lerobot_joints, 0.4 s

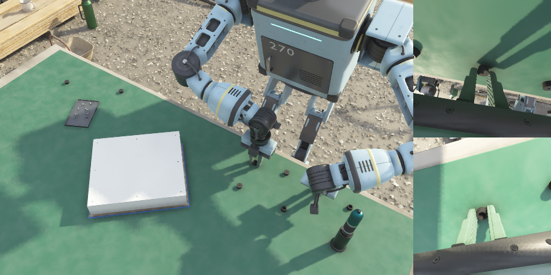R joints 91 9 -99 97 66 -81 92, 384 27 773, 1 0 -100, 0 100 0, 19. L joints 90 48 -94 98 94 -90 50, 368 263 781, -50 0 -87, 0 -100 0, 18. Torso joints 435. Base. Camera 1137 315 1819, -54 -36 -76, -55 83 0
{"right_j1.pos": 91.4, "right_j2.pos": 9.0, "right_j3.pos": -98.8, "right_j4.pos": 96.7, "right_j5.pos": 66.3, "right_j6.pos": -81.2, "right_j7.pos": 91.5, "right_grip.pos": 17, "left_j1.pos": 89.5, "left_j2.pos": 47.8, "left_j3.pos": -93.6, "left_j4.pos": 97.8, "left_j5.pos": 94.0, "left_j6.pos": -90.4, "left_j7.pos": 50.1, "left_grip.pos": 17, "t1.pos": 435.0, "forward.pos": 0.0, "left.pos": 0.0, "turn_left.pos": 0.0}

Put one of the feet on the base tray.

{"right_j1.pos": 91.8, "right_j2.pos": 9.1, "right_j3.pos": -98.5, "right_j4.pos": 97.0, "right_j5.pos": 66.9, "right_j6.pos": -81.6, "right_j7.pos": 91.5, "right_grip.pos": 0, "left_j1.pos": 89.9, "left_j2.pos": 48.0, "left_j3.pos": -93.4, "left_j4.pos": 98.3, "left_j5.pos": 94.4, "left_j6.pos": -90.9, "left_j7.pos": 50.5, "left_grip.pos": 0, "t1.pos": 435.0, "forward.pos": 0.0, "left.pos": 0.0, "turn_left.pos": 0.0}
